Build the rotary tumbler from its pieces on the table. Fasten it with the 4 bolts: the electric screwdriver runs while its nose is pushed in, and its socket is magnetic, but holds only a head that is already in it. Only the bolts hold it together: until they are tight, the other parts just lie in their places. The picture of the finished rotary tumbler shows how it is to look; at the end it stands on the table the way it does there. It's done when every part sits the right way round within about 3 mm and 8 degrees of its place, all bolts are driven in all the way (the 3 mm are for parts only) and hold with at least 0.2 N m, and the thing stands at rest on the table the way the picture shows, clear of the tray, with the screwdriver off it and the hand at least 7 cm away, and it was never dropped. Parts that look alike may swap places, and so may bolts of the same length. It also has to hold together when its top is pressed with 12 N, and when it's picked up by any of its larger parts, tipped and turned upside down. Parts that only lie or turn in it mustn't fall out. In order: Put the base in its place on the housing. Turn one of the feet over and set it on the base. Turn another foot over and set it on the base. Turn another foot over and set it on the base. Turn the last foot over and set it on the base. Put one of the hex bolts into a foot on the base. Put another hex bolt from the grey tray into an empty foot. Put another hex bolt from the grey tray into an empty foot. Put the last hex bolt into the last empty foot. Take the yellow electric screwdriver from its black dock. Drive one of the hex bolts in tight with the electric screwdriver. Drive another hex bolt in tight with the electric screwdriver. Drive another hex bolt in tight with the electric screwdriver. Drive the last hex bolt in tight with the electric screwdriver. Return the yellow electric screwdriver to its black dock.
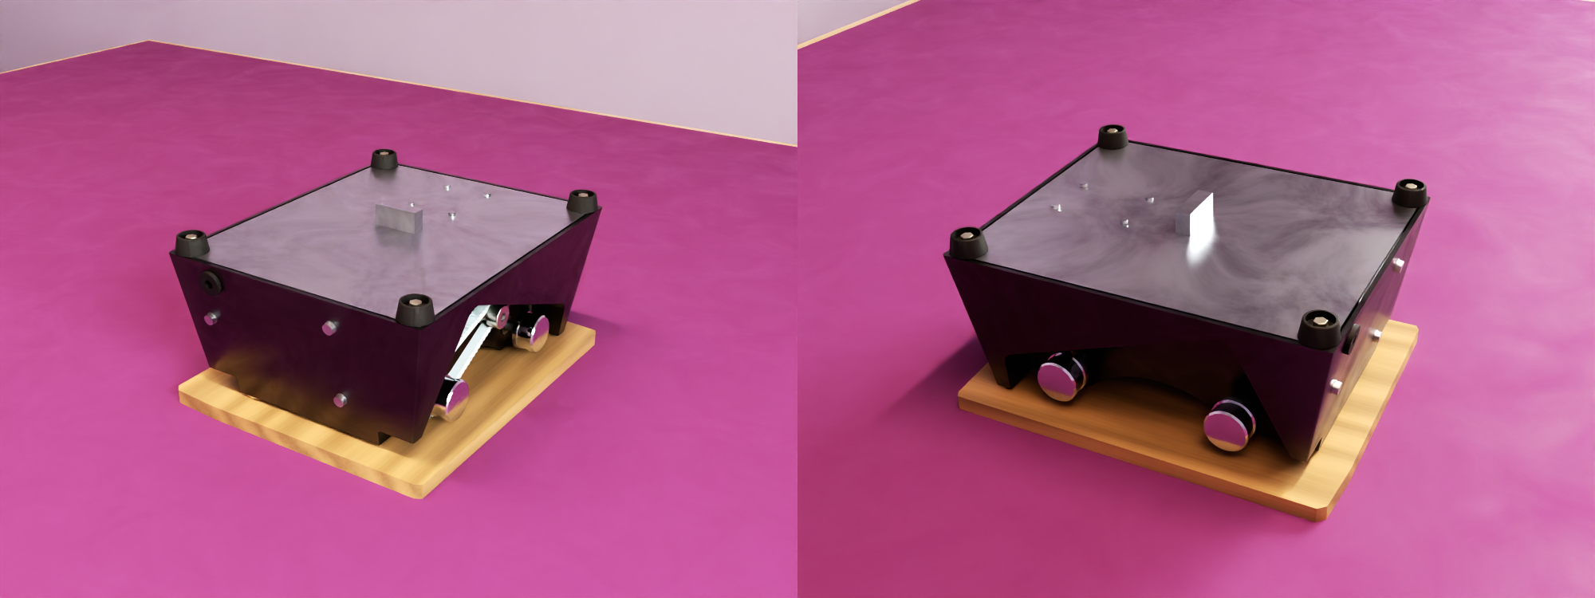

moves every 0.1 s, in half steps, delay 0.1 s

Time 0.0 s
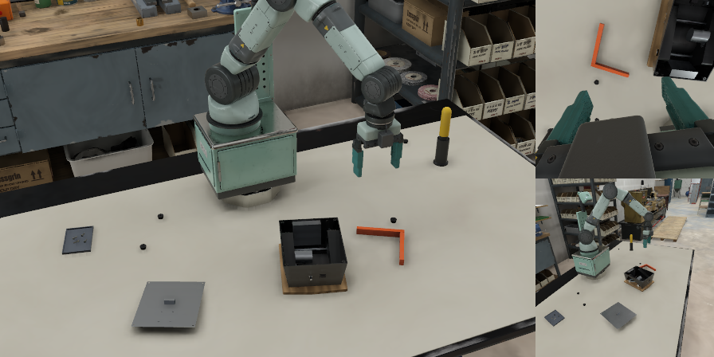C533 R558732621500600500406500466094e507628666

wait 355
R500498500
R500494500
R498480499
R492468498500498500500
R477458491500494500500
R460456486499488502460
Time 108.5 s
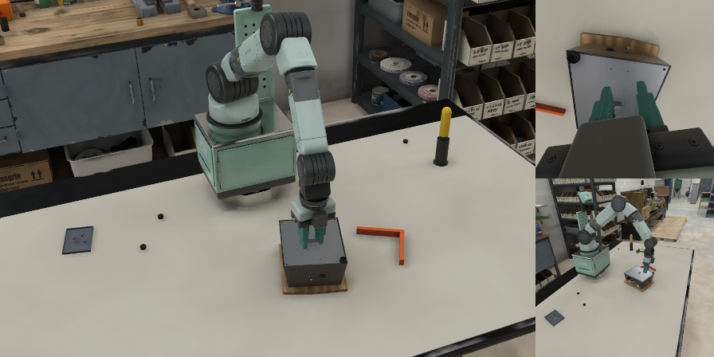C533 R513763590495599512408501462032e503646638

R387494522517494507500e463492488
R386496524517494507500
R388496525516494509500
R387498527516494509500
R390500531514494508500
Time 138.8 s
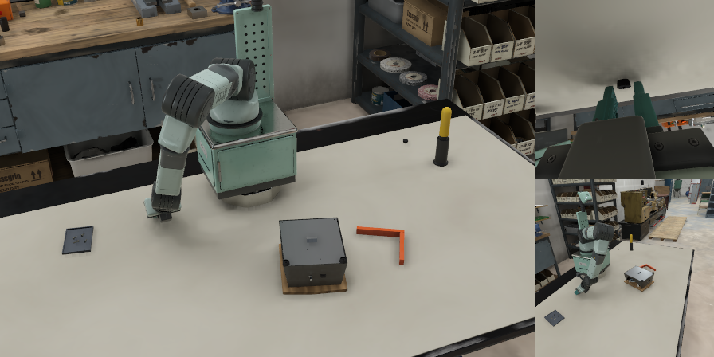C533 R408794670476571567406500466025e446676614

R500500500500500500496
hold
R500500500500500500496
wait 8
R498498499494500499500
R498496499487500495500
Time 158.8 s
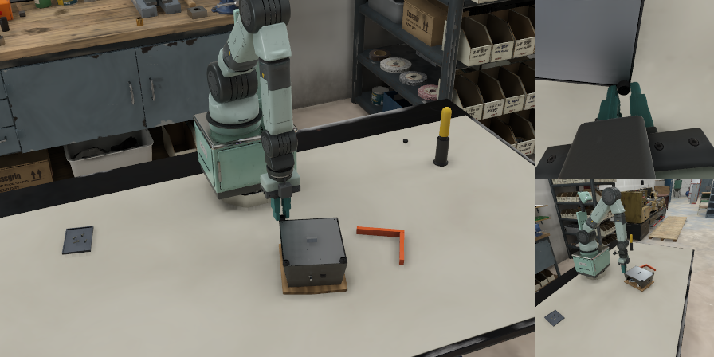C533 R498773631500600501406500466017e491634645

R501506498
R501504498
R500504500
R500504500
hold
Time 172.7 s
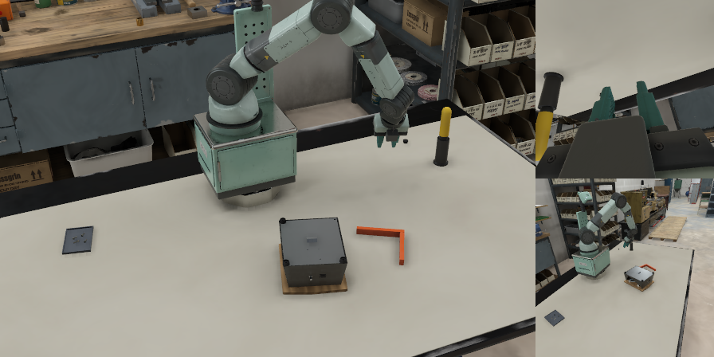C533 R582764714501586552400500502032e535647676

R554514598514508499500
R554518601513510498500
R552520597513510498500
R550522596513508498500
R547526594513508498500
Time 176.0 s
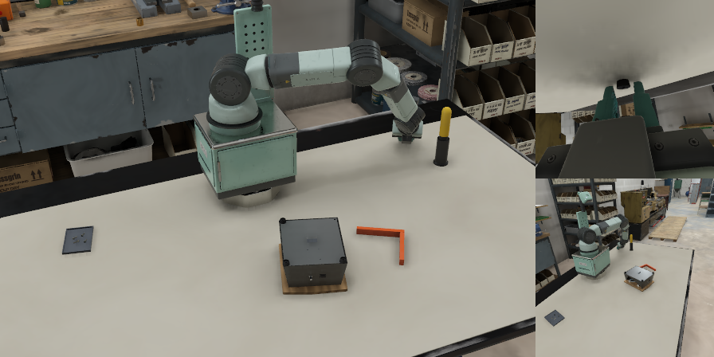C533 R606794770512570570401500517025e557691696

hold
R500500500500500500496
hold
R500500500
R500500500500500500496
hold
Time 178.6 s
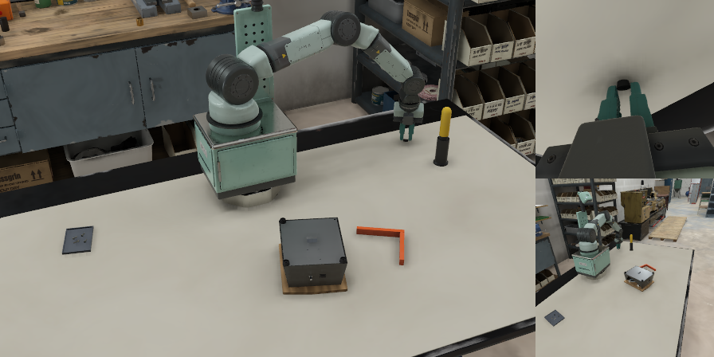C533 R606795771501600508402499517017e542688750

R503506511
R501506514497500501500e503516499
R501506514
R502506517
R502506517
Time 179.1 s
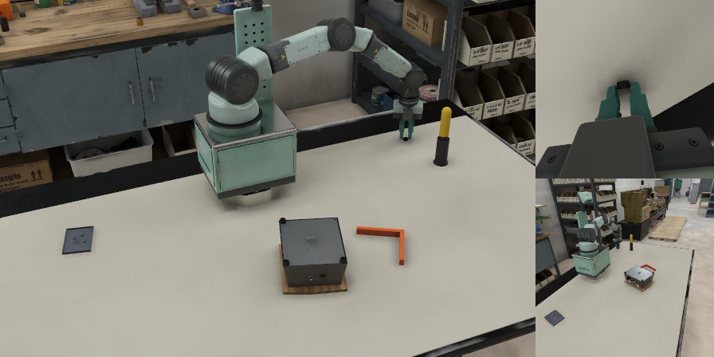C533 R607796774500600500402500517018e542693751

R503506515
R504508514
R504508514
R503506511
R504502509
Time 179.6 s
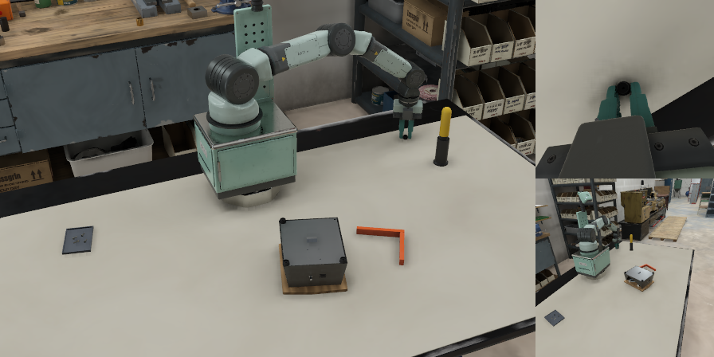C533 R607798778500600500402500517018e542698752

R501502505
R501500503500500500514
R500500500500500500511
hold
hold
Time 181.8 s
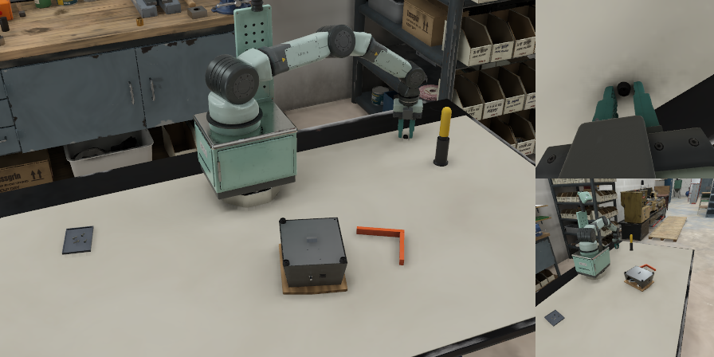C533 R607797779500600501402500517023e542698752

hold
R500500500500500500495
hold
hold
hold
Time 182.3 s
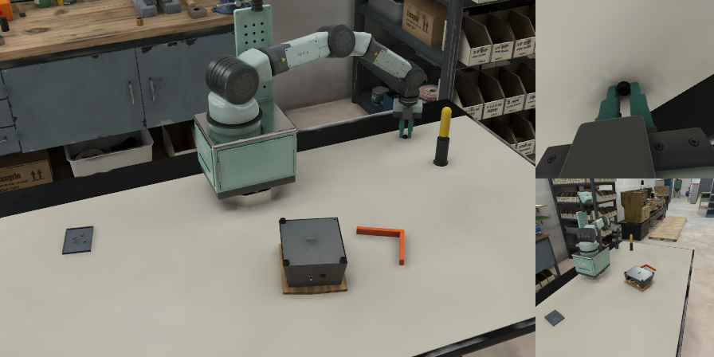C533 R607797779500600501402500517017e541698752

R500500500500500500495
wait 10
R500498500
R500496500
R500486500
R501468498e502470492
R501448491
R499432481
R495422465499504502500
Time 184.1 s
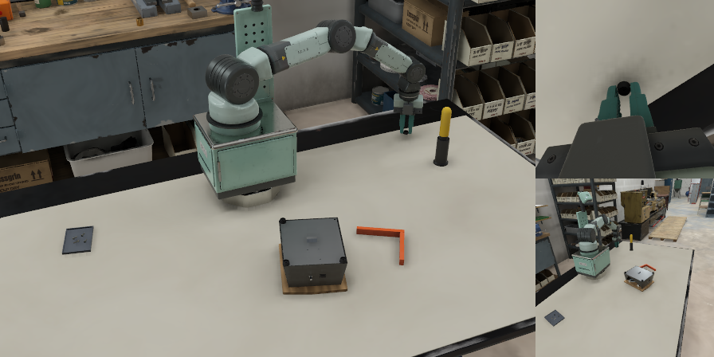C533 R607791778501600501402500517017e542692751

R489420443499508502500
R480428423500510500500
R473440415500510500500
R471448407499510502500
R472454393499510502500
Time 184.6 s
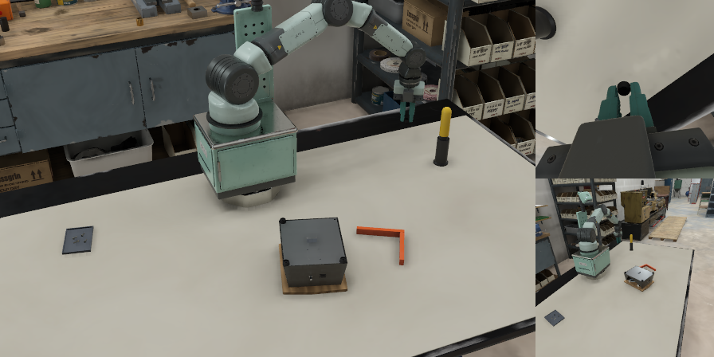C533 R604773763501600501403501523017e538668745

R469462390499510502500
R467470390499510502500
R463476393500510500500
R462480394500510500500
R461480396497510501500
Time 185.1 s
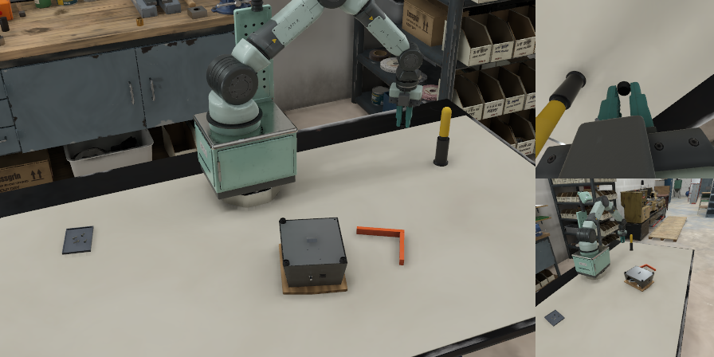C533 R594763732501600501406500533017e534648728

R456482398497510501500
R450484395500510500500
R450488395500510500500
R451490393499510502500
R452492396499510502500
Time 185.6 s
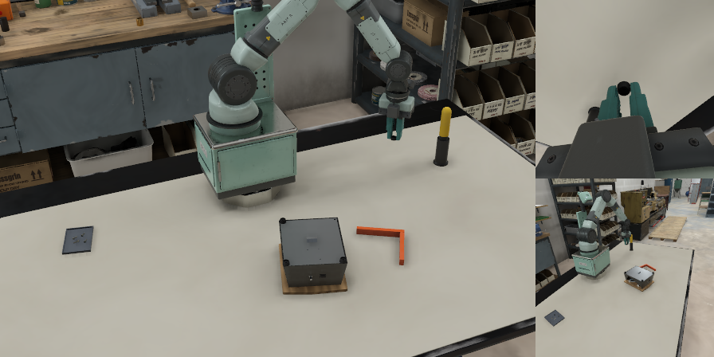C533 R582759705501600500409501542017e529638714

R451492397500510500500
R450494399500510500500
R449496401500510500500
R445498403499510502500
R442498406499510502500
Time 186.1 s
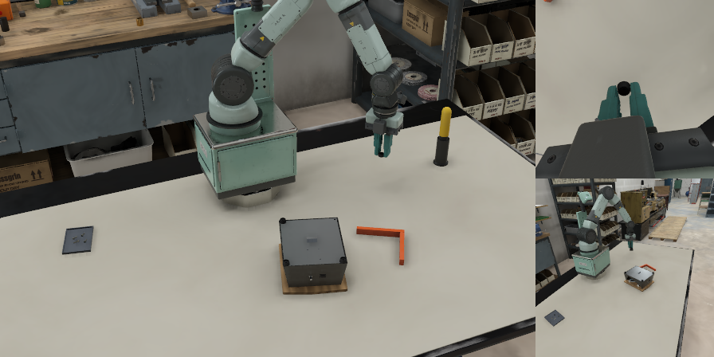C533 R571758681501600501413500549017e526633702

R438500404500510500500
R435502402500512500500
R431506409500512500500
R430508410500510500500
R433510412500510500500
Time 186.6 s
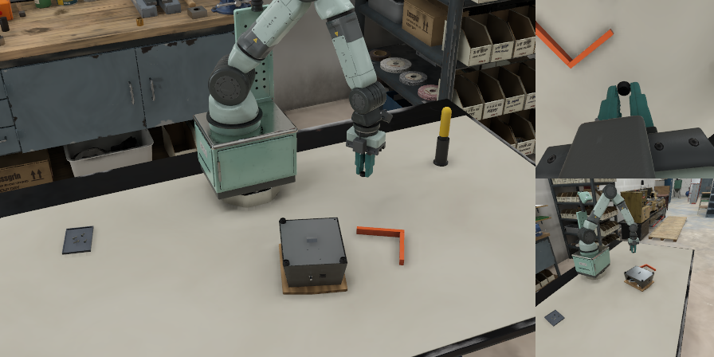C533 R554758656501600501418500557017e521631686

R433518412499510502500
R434530415499510502500
R445538431
R463540456498504499500
R482536480
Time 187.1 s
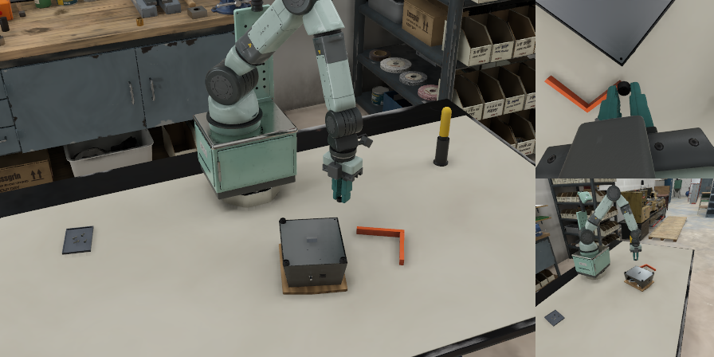C533 R536765633500600501423500564017e517635666

R492522493
R499508497
hold
hold
hold
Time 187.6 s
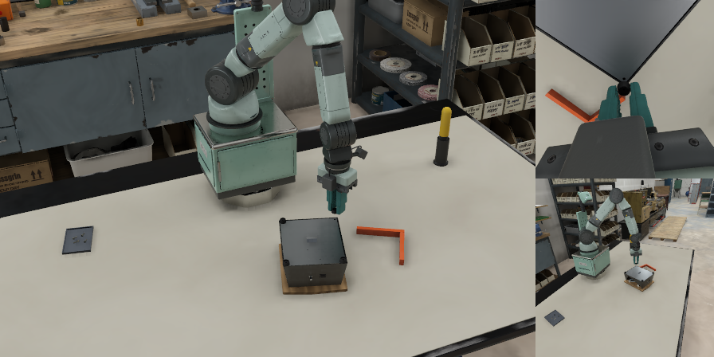C533 R535769631501600500423501564017e518637663

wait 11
R500502500
R500510500
R500516500
R499520497
R499520497
R500516500
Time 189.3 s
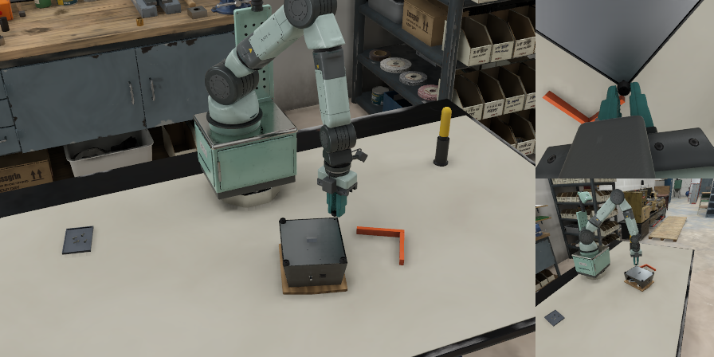C533 R535772631501600500423500564017e519639661

R502510501
R500506500
R501506498
R500506500
hold
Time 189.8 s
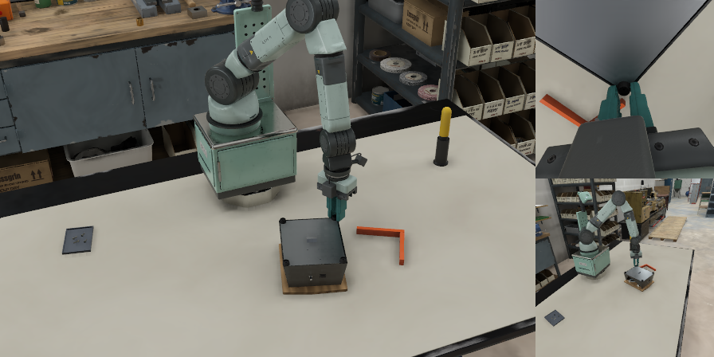C533 R535775631501600500423500564017e520641659

R499502502
R499502502502500501514
R500502500502500501510
hold
hold
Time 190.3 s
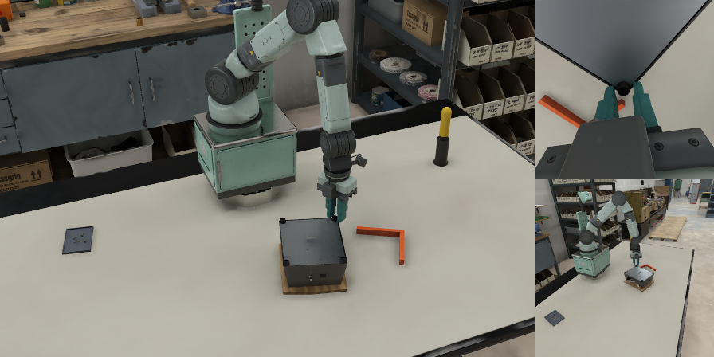C533 R535775631500600501423500564030e520641659

R500500500
hold
hold
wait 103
R500498500
R498492499
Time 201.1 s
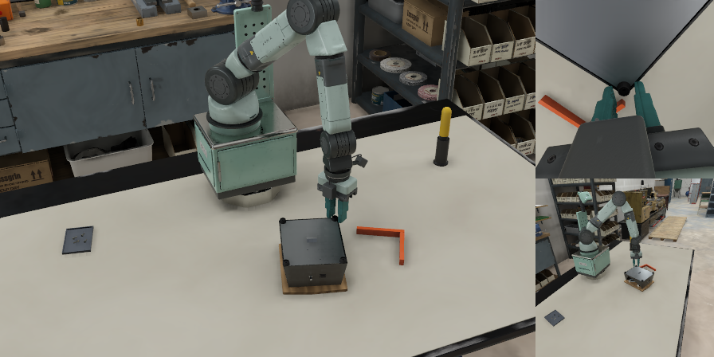C533 R535775631500600501423500564027e520641659

R497480498
R492468493500500500495
R477460480500498500500
R456462465500494500500
R435466453500492500495
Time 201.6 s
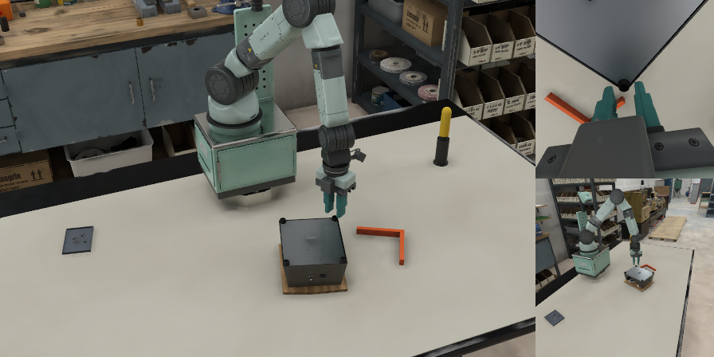C533 R533769629500600500423500564025e517637661

R422472443500490500495
R410480443500488500495
R403486448500486500495
R396492456500486500496
R394496459499488502500
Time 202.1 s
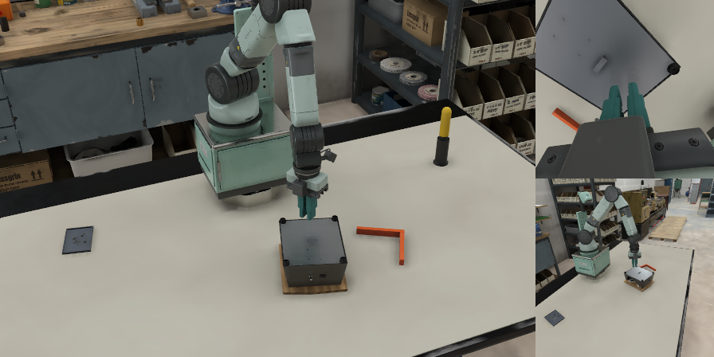C533 R509763615501600501416500555011e498632651

R394500464499488502500
R392502467500488500500
R386504468500490500500
R386504473500490500500
R394502480500488500500
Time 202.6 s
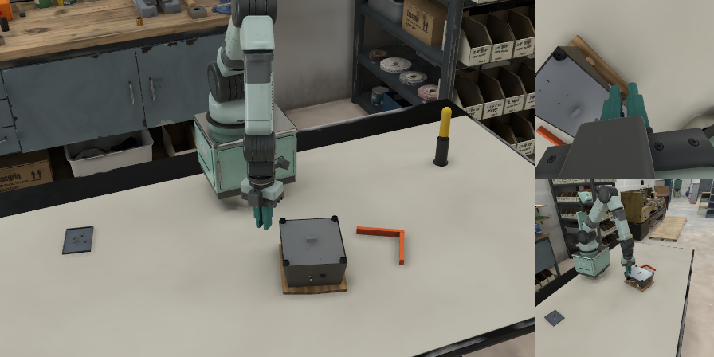C533 R484763607501600500412501547011e483632644

R391500485499488502500
R387502492499490502500
R384506497500490500500
R386506501500490500500
R391506504500490500500
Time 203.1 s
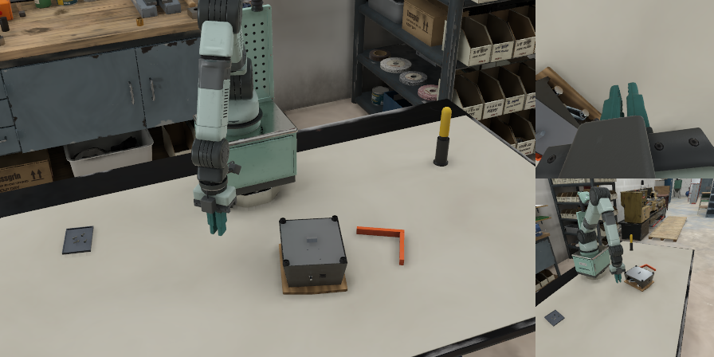C533 R454763603501600500407501538011e463633641

R387510508501490503500
R382512512501490503500
R386512517500490500500
R387510522500490500500
R393510528500490500500
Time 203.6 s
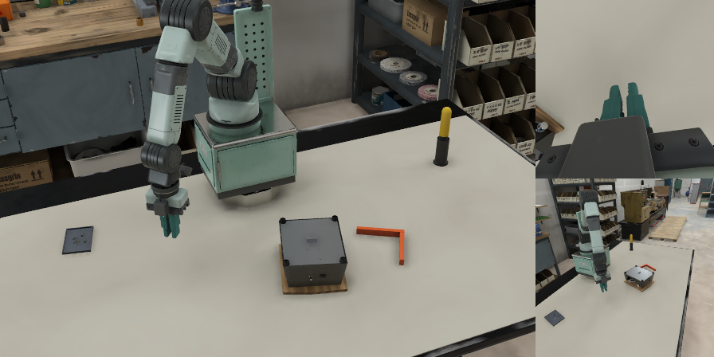C533 R425766606501600501404500529011e444636641

R390512533499490502500
R393516537500490500500
R397518537500490500500
R396522543500490500500
R394524547499490502500
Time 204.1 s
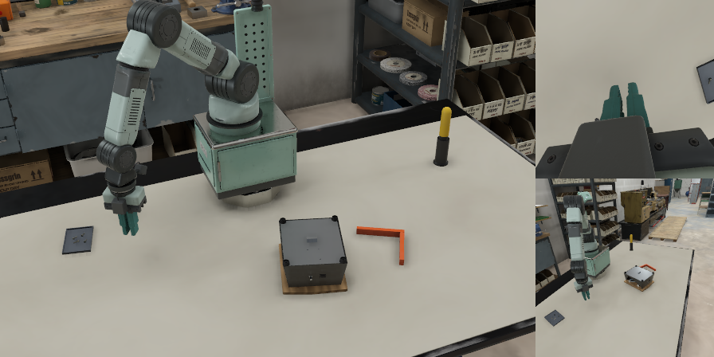C533 R397770614501600501402501520011e424641646

R402526549499490502500
R407528552500492500500
R417534556500492500500
R425542558500492500500
R437552549499492502500
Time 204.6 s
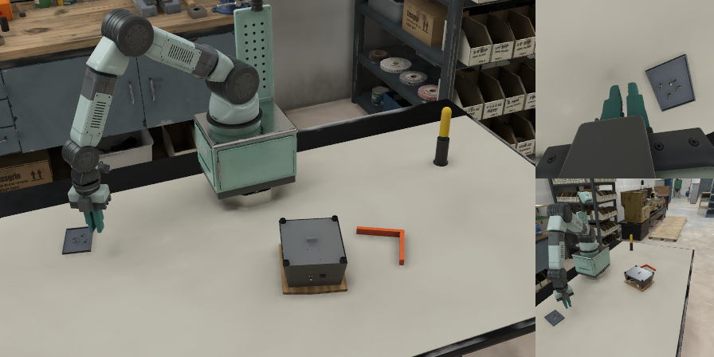C533 R372777628501600500401501511011e406650655

R443560543
R462556529
R479548516502500501500
R493532505
R497518501
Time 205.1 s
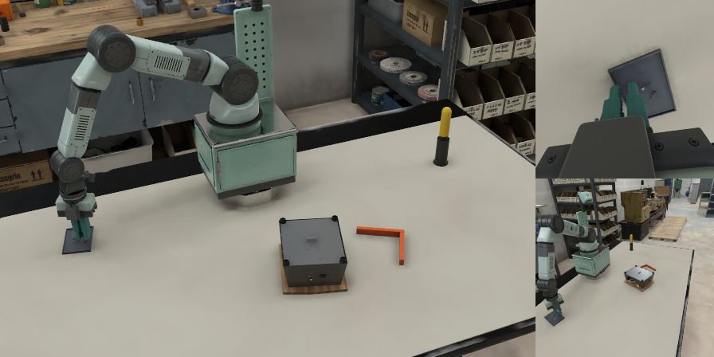C533 R360791637501600500400501508011e394662659

hold
hold
hold
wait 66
R498500499500502500500
R496504500500514500500
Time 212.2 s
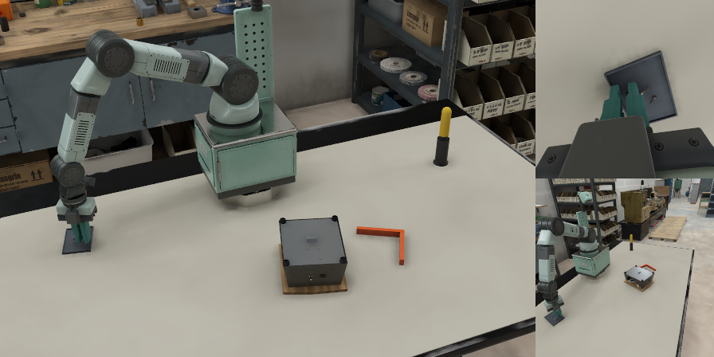C533 R359793637500600501400500508011e394664658

R494508499500526500500
R494510499500530500500
R495508497500526500500
R497508501500516500500
R499510502
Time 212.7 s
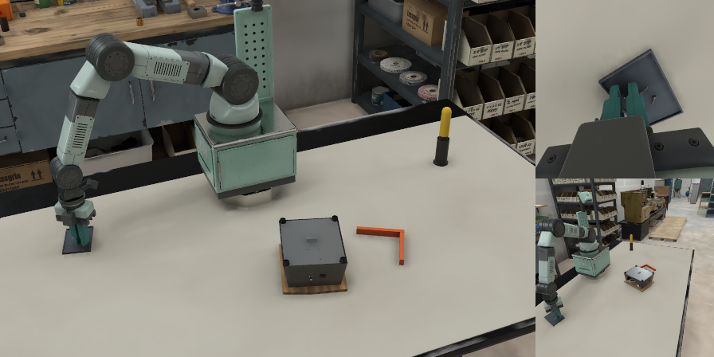C533 R358795637500600501404500528011e394666657

R500508500
R499506497
hold
R500502500
R500502500
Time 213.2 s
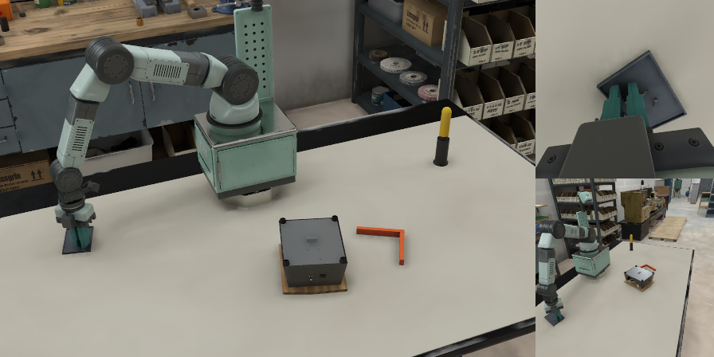C533 R358796637500600501404500529011e393667656

R502504501
R500504500
hold
R500500500
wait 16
R500500500500500500497
R498500499500500500506
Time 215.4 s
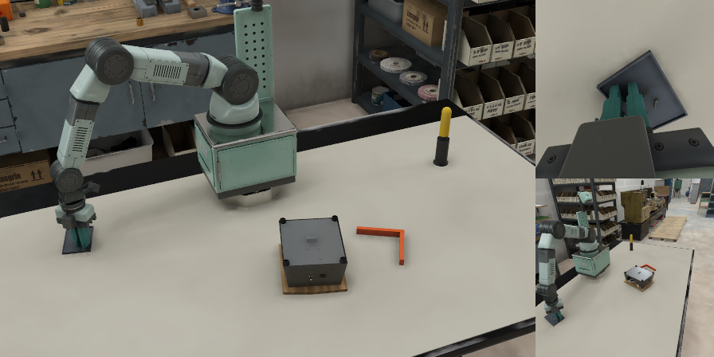C533 R358797637500600501404500529011e393668656

hold
R500500500500500500497
hold
hold
hold
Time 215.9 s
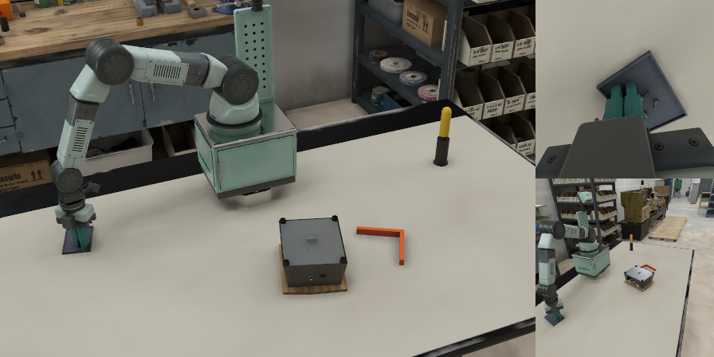C533 R358797637500600501404500529006e393668656

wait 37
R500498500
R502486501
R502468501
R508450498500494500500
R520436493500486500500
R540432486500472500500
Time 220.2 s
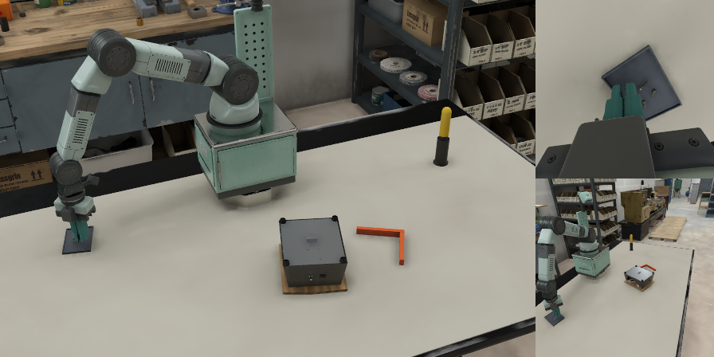C533 R360788636500600500403500525006e397660658

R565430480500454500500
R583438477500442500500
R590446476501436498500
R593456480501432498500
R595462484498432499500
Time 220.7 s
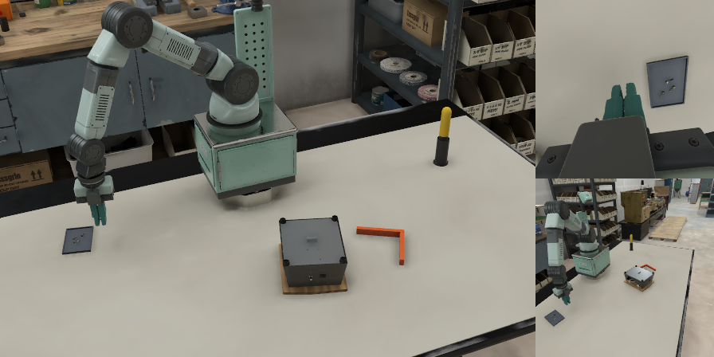C533 R378773631500600501402500481007e407645659

R601466485495434497500
R606470485492436493500
R610470486486436487500
R616470487482434480500
R619472491480432475500
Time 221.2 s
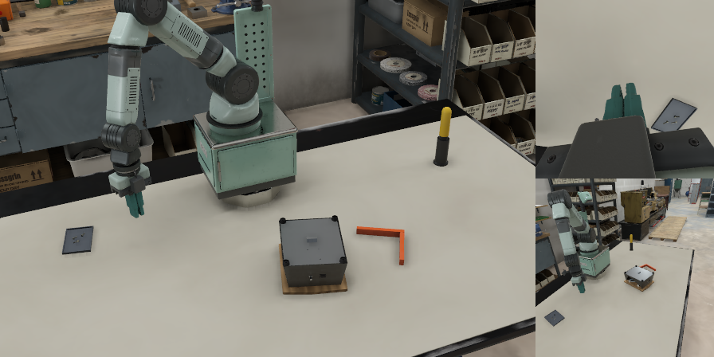C533 R408764627509599493435501424006e415633667

R614476495481434468500
R609480499484438463500
R608478501489440459500
R608480501494440455500
R607482502499440451500
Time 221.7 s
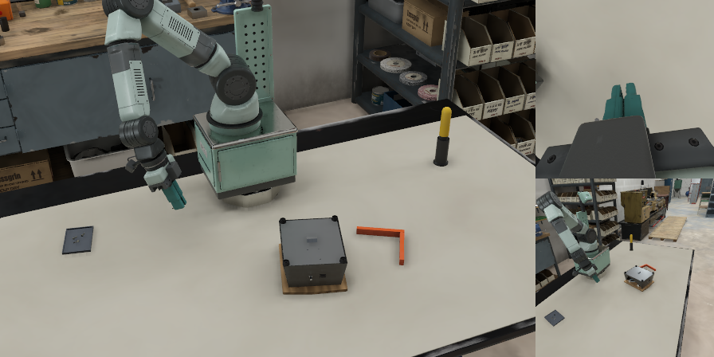C533 R435759627540591495481502402006e406637677

R606484504504444449500
R603486502509448452500
R601490501515450451500
R598492502518452453500
R600494503524458454500
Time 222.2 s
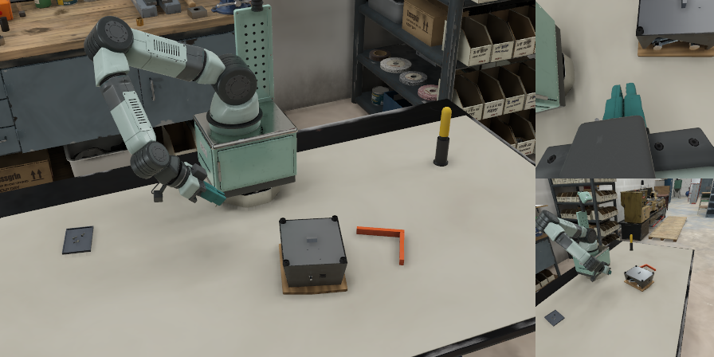C533 R464755628572562532536507407006e391665662

R603496502529466454500
R601502501530478457500
R597510501529488462500
R593520503524496470500
R588528507517500480500
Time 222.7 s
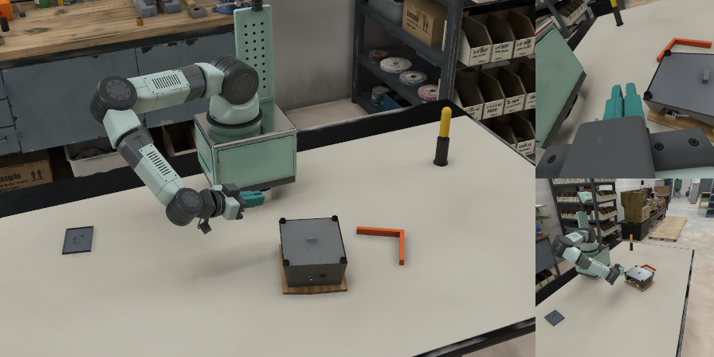C533 R487756628578526557556511418006e395689644

R574536508509502489500
R545540503
R521534500
R506520501
hold
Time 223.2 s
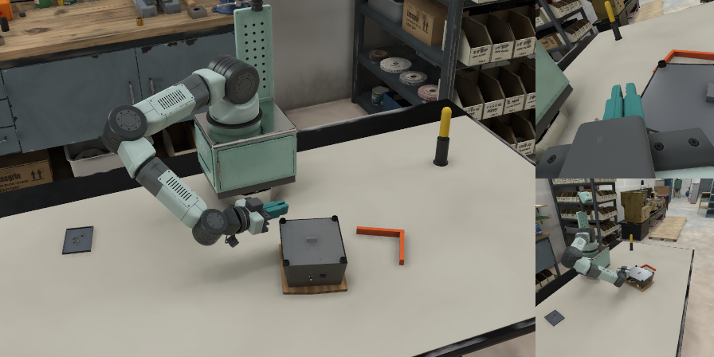C533 R501764630580517558556512418006e401705635

R498502499
hold
hold
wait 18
R500502500
R497508498
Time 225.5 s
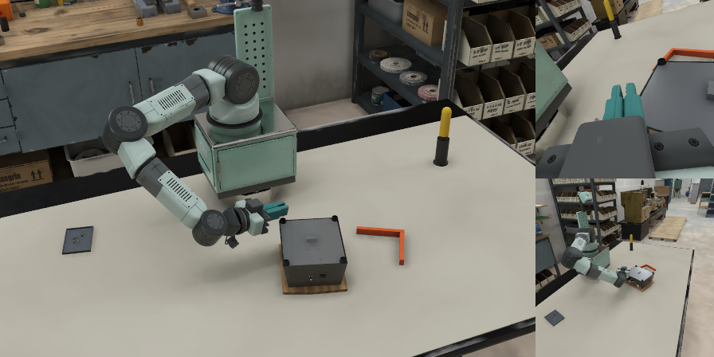C533 R501765630580517557556512418006e401706635

R497512498
R498514499
R500512500
hold
R500502500
